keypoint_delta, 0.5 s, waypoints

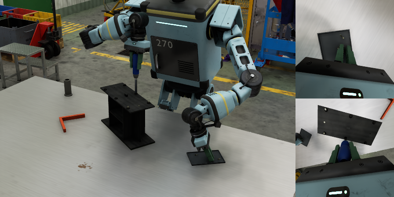R -51 634 1703, -7 99 -11, -84 0 55, 29. L 278 948 1429, 43 90 -9, -20 0 -98, 10. Base. Camera 966, 0 42 91, 100 -1 0

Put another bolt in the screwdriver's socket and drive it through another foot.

R500505499476500517524500485 L500501499502500510498500492 B500500500
